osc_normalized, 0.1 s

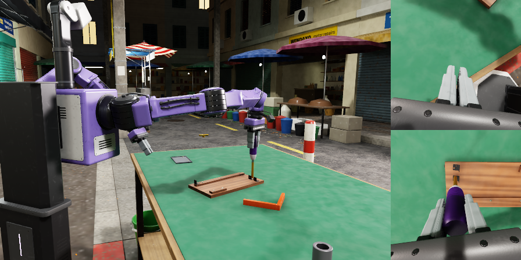R 556 -565 934, 2 5 -100, -94 34 0, 31. L 460 -78 879, 0 -57 -82, -100 -1 1, 8. Base. Camera -749 -840 1203, 91 39 -15, 39 -92 0

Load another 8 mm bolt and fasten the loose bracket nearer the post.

[0.010, 0.003, -0.001, 0.000, 0.000, 0.000, 0.54, 0.000, 0.000, 0.000, 0.000, 0.000, 0.000, 0.81, 0.000, 0.000, 0.000]
